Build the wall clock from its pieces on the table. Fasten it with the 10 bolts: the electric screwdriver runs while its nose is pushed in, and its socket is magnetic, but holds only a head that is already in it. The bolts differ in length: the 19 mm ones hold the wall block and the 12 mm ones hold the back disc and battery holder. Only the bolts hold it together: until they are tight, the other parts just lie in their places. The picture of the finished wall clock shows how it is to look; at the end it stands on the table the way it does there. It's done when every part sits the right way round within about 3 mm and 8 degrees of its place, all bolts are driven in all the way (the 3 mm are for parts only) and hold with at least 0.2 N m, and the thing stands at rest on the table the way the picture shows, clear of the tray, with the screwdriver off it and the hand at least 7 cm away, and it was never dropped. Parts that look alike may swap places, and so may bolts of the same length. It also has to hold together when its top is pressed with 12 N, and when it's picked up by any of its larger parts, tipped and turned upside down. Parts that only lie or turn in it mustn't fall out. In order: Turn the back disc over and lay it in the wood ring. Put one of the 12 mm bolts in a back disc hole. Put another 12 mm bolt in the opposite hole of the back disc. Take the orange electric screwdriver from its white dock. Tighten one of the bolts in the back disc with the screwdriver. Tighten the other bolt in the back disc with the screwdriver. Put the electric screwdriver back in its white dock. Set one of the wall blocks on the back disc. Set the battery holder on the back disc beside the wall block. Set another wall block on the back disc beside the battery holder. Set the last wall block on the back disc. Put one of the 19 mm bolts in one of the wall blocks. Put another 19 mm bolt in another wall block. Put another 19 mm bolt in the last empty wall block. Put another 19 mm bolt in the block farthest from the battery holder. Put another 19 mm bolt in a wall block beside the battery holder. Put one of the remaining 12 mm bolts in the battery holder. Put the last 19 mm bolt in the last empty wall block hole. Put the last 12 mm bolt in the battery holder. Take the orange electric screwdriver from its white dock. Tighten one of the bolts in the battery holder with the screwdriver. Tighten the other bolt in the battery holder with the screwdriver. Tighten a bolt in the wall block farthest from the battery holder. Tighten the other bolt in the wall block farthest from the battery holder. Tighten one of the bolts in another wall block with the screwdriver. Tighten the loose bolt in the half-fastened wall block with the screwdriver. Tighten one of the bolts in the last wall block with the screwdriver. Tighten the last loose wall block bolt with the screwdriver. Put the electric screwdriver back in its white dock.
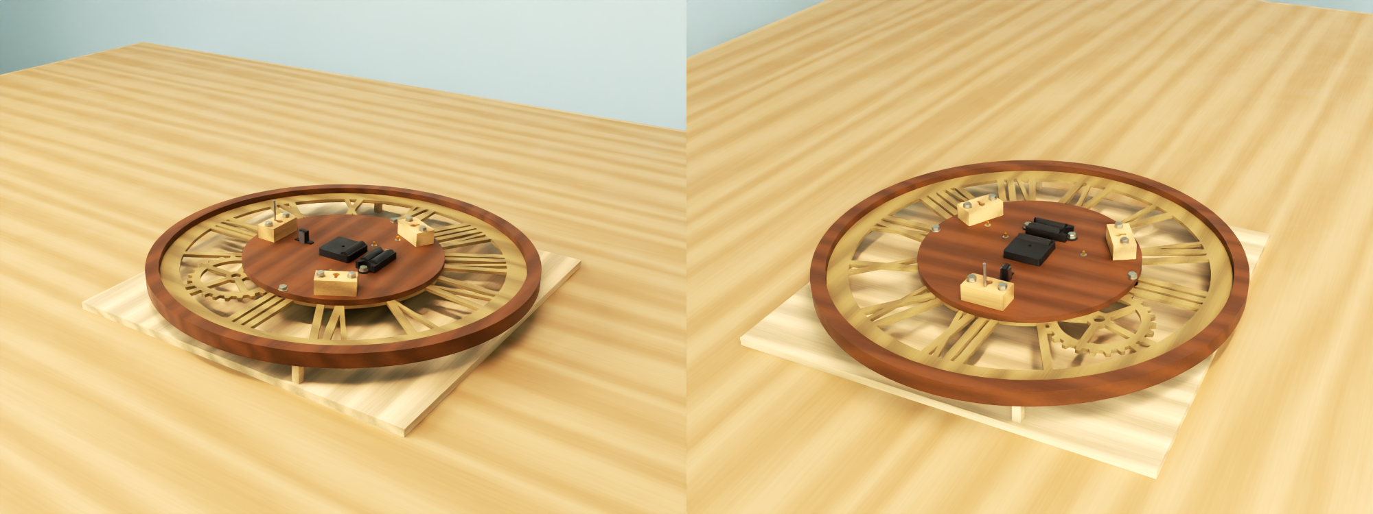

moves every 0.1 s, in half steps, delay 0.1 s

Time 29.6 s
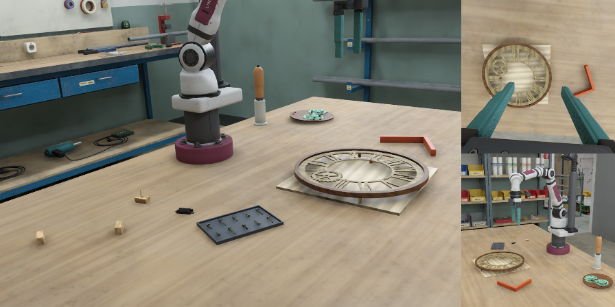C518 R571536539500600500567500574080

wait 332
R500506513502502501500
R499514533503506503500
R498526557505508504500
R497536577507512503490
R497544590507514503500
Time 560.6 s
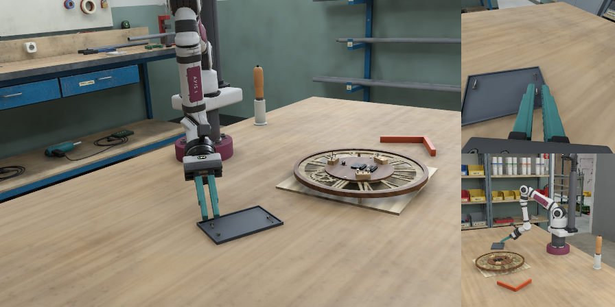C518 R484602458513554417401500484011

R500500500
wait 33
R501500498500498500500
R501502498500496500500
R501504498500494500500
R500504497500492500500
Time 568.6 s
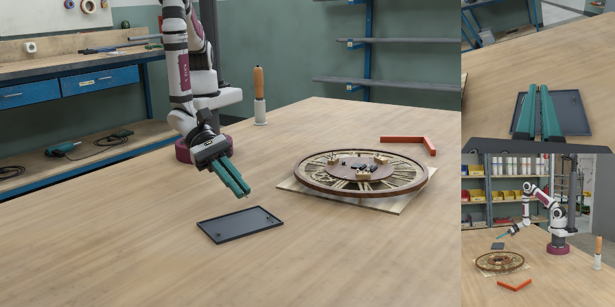C518 R503589459554545428416525453006

R561474516503462484500
R560476518503460487500
R558478521503460493500
R556480522504460495500
R555484524503460497500
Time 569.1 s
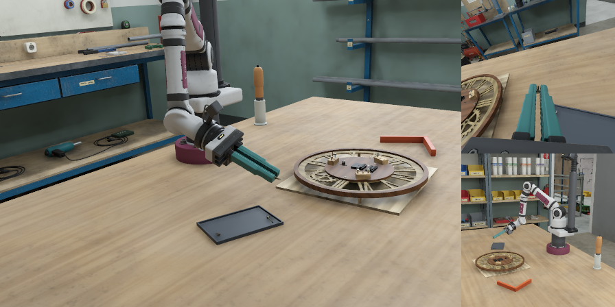C518 R519583463579539452439536429006

R551486526500460500500
R548488526499460504500
R545490524499460507500
R542494524500462510500
R538496526498462512500
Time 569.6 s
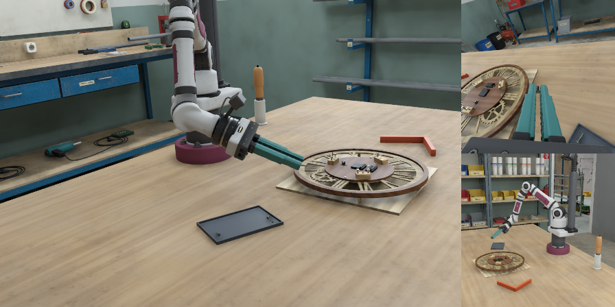C518 R532579469590541483467536413006

R538496526497464513500
R538496523496464515500
R536498522496466517500
R535498523495466519500
R534500525492468519500
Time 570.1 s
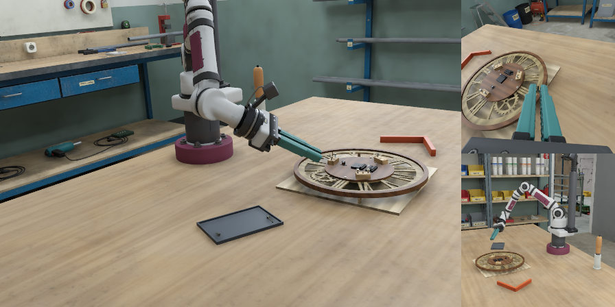C518 R542579475584553511493531405006

R531502525492470519500
R530502524491470521500
R530504524491470524500
R530504524490470525500
R530506524488472524500
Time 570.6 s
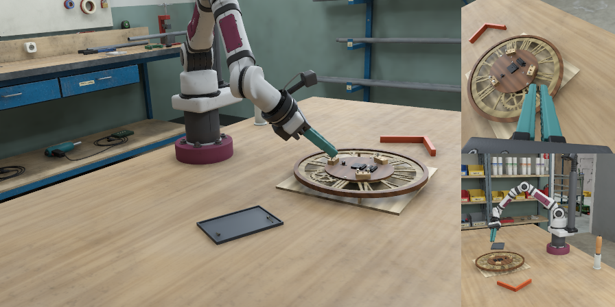C518 R550579482567569528515525404006

R530506524487472523500
R531506525487474523500
R530506527486476524500
R528508525484476526500
R527508524483476525500
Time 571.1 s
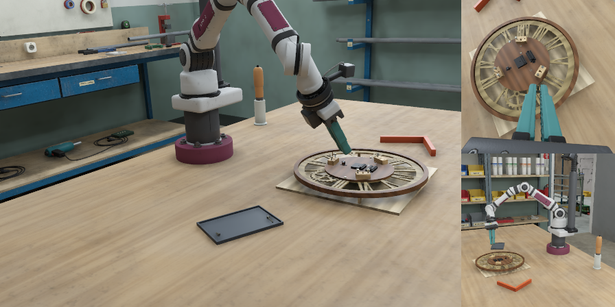C518 R558581488542585533533519408006

R527510524483476525500
R527510524480476525500
R528510523480476525500
R526510521478478524500
R527510524477478522500
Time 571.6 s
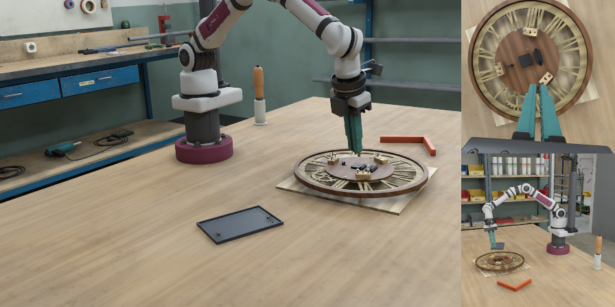C518 R565583495514596524550514414006

R526510526475480521500
R527512527475480521500
R526514526476478520500
R526516526475478518500
R526518526473478517500
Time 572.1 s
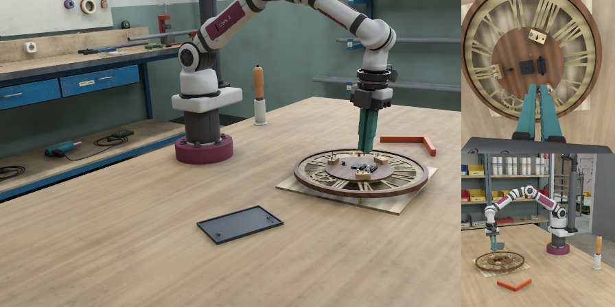C518 R572586501492600503563507423006

R526520526473478517500
R526522526473480517500
R525524523475482516500
R519524518481486511500
R511524512489490504500
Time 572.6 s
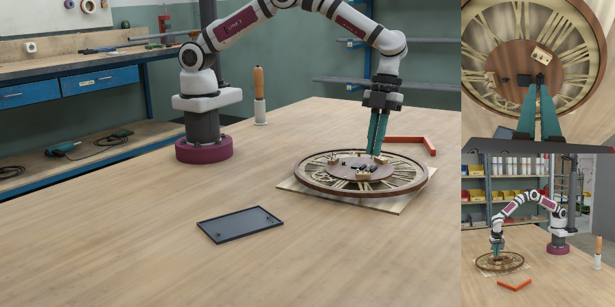C518 R579592508478595476576502435006

R505518507
hold
R500502500500500500500
hold
hold
hold
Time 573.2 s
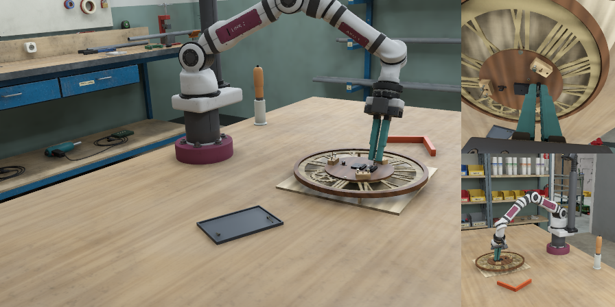C518 R580595509477593471579500439006

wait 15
R501502498
R501506498
R501506498
hold
hold
hold
hold
hold
R502500501
hold
